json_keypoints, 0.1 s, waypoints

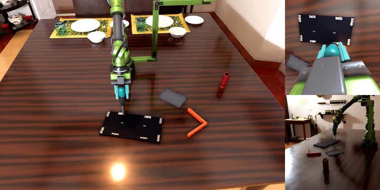R 391 1 157, 35 0 -94, 0 -100 0, 40. Camera 1111 41 865, -71 6 -70, 9 100 0
{"arm": {"points": [348.3, 1.2, 268.8, 390.7, 30.5, 156.4, 390.8, -29.1, 156.7]}}

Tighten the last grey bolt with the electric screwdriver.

{"arm": {"points": [348.3, 1.3, 263.8, 390.8, 25.5, 151.5, 390.8, -24.1, 151.7]}}
